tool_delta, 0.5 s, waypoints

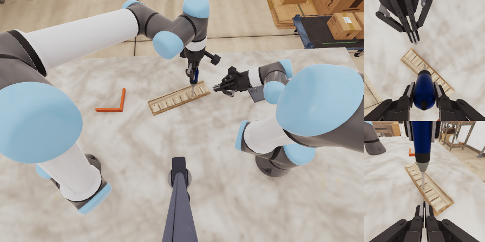R 171 727 497, -80 59 10, 12 0 99, 2. L 50 627 508, 3 100 -1, -36 1 -93, 36. Camera 841, 0 91 41, 100 0 0

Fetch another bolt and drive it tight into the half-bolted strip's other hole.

R500500500500500500498 L500500505500500500490
